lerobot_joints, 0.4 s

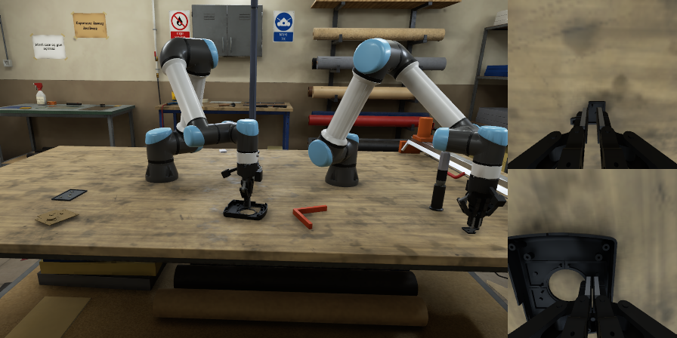R joints 37 22 115 138 91 -42, 401 1 792, 1 0 -100, -98 19 -1, 1. L joints -46 25 106 132 90 -44, 557 737 804, 0 0 -100, 2 -100 0, 11. Camera 1589 67 1260, -96 -3 -28, -4 100 1
{"right_j1.pos": 37.1, "right_j2.pos": 21.7, "right_j3.pos": 115.3, "right_j4.pos": 137.6, "right_j5.pos": 91.0, "right_j6.pos": -41.7, "right_grip.pos": 2, "left_j1.pos": -45.6, "left_j2.pos": 25.5, "left_j3.pos": 106.4, "left_j4.pos": 131.6, "left_j5.pos": 90.0, "left_j6.pos": -44.4, "left_grip.pos": 13}

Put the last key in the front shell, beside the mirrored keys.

{"right_j1.pos": 37.1, "right_j2.pos": 21.7, "right_j3.pos": 115.3, "right_j4.pos": 137.6, "right_j5.pos": 91.0, "right_j6.pos": -41.7, "right_grip.pos": 0, "left_j1.pos": -45.6, "left_j2.pos": 26.6, "left_j3.pos": 107.0, "left_j4.pos": 133.5, "left_j5.pos": 90.1, "left_j6.pos": -44.4, "left_grip.pos": 13}
